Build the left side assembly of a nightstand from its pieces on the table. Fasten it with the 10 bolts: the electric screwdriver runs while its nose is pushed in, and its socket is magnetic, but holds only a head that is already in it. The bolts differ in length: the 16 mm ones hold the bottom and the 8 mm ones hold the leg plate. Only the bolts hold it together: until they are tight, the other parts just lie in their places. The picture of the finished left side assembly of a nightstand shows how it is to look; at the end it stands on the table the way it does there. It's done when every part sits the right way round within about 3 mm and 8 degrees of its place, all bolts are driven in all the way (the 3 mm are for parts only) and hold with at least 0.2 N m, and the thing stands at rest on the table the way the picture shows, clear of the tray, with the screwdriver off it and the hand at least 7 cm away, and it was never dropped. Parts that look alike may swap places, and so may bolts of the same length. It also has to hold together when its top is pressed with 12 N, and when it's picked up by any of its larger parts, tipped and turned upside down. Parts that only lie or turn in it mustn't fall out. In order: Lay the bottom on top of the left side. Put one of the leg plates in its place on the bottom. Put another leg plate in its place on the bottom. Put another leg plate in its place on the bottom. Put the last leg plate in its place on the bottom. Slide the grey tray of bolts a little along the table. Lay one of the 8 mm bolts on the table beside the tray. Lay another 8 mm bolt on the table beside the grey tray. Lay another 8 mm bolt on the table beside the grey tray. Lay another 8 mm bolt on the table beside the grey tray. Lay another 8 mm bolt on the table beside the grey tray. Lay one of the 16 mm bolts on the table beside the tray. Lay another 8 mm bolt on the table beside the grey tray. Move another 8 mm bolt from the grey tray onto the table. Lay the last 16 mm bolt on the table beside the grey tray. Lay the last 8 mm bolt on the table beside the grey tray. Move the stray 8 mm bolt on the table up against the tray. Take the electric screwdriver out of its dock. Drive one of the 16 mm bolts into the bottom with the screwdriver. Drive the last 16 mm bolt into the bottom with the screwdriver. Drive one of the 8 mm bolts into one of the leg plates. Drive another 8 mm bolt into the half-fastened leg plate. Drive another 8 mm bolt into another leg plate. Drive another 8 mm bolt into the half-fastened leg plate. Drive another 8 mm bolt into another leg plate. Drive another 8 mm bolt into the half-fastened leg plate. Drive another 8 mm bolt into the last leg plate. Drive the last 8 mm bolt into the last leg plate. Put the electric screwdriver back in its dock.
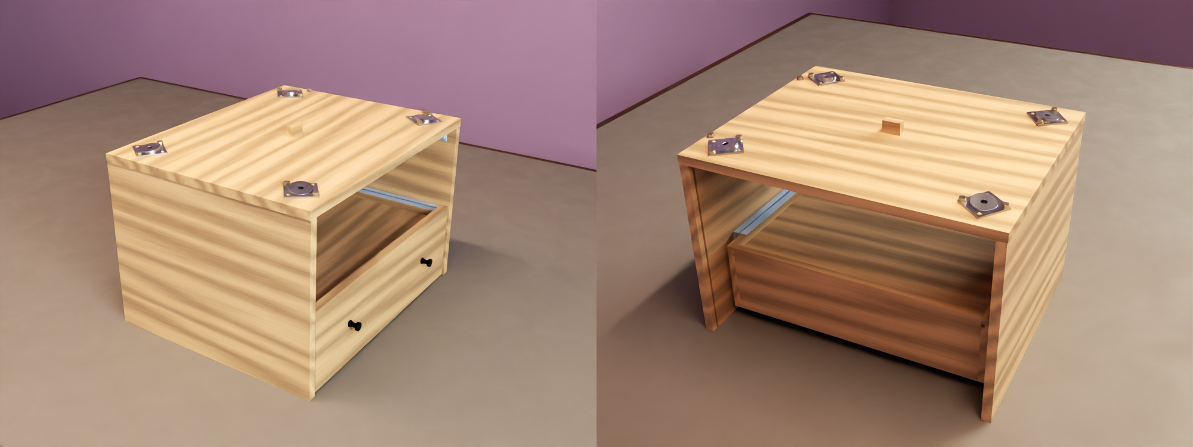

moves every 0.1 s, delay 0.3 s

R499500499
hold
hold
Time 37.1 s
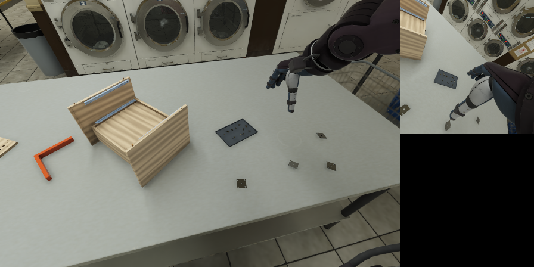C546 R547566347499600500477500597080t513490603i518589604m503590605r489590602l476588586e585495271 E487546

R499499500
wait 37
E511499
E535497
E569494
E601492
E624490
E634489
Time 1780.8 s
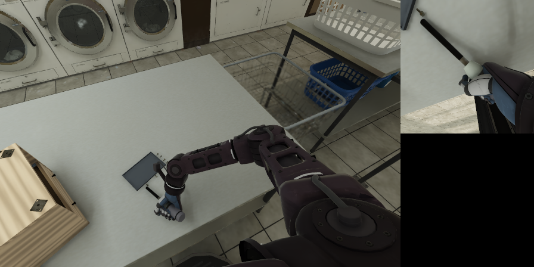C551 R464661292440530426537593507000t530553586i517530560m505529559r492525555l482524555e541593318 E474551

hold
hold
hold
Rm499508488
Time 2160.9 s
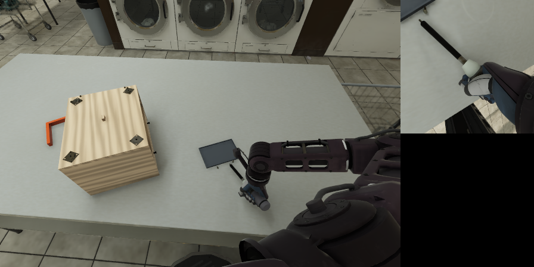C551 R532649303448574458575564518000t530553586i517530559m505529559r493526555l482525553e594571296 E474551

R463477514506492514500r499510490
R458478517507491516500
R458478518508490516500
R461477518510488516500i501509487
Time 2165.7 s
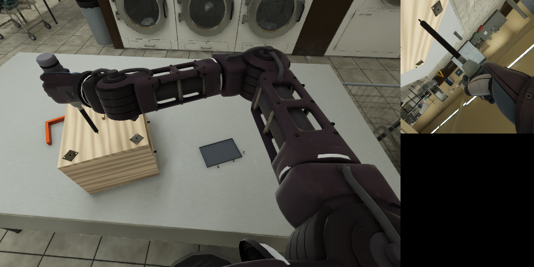C551 R427560341457509590411514456000t529553586i516530559m505529559r492526555l482525553e529552331 E474551

B498502494
Rr499510490 B491508480
Rl500509486 B484515463
B478520449
B475523441
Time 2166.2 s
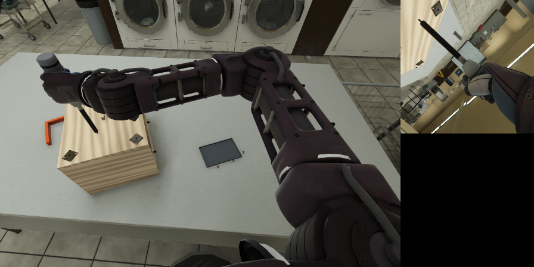C551 R427560341457509590411514456000t529553586i516530559m505529559r492526555l482525553e529552331 E474551

B476522444
B480519452
B486513466
B493506484
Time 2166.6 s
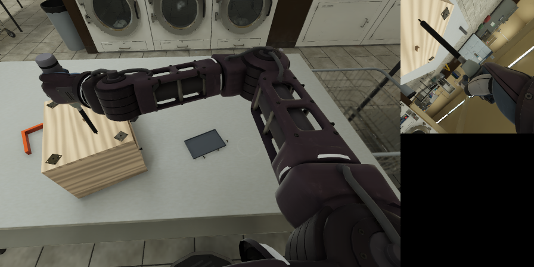C551 R427560341457509590411514456000t529553586i516530559m505529559r492525555l482525553e529552331 E474551

hold
hold
Rl499509487
hold
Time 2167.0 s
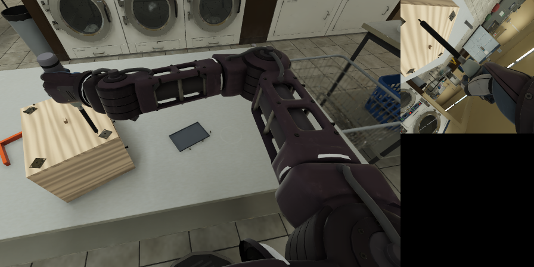C551 R427560341457509590411514456000t529553586i516530559m505529559r492525555l482525553e529552332 E474551

Rr500510491
Rm500510492
hold
hold
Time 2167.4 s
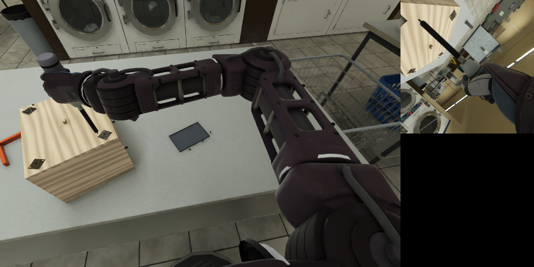C551 R427560341457509590411514456000t529553586i516530559m505529559r492525555l482525553e529552331 E474551

Rr499510490
Rm500509491
Ri502509487
R500500498
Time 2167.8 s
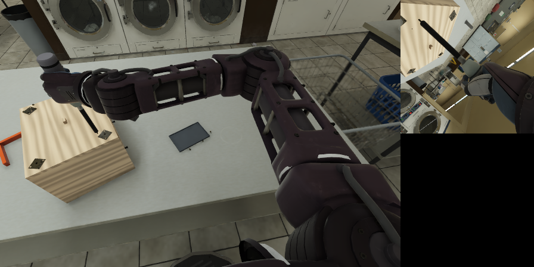C551 R427560341457509590411514456000t529553586i516530559m505529559r493526555l482525553e529552331 E474551

R500509498
R501521499i501509487r498510490
R501524499499501499500
R500519499l500509486
R499510498
hold
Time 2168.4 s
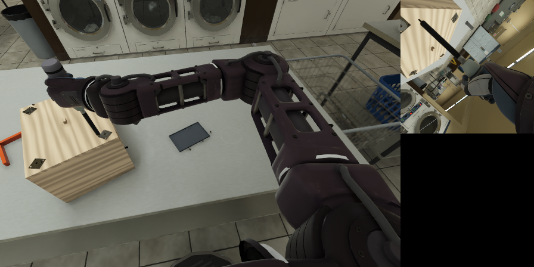C551 R427564341457509590411514456000t530553586i517530559m505529559r493526555l482525553e530555331 E474551

hold
hold
Rm499509491
hold
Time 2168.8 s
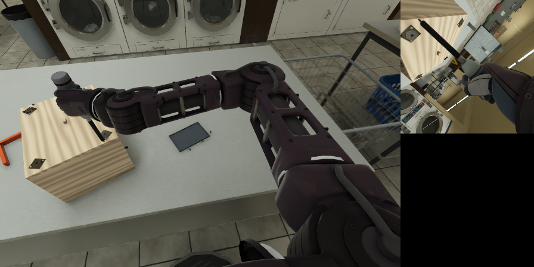C551 R427570341458510590411514457000t530553586i517530559m505529559r492525555l482525553e529559331 E474551

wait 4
Rr499510491
Ri500509487
hold
hold
Ri501509487
hold
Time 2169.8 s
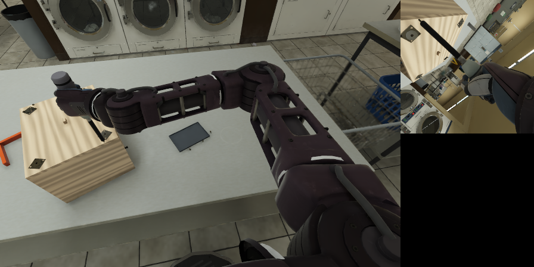C551 R427570341458510590411514457000t529553586i516530559m504529559r492526555l482525553e529559331 E474551

Rm500509491
R500500502
R500500509
R500501514500500501500
R500501515
R500502514
R500501513r500510490
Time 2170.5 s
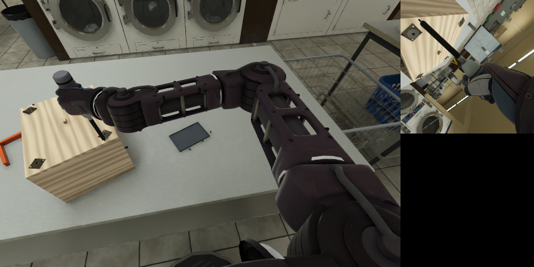C551 R427570343458510590411514457000t529553586i516530559m505529559r492526555l482525553e530559331 E474551

R500502511
R500503507
R499503503
hold
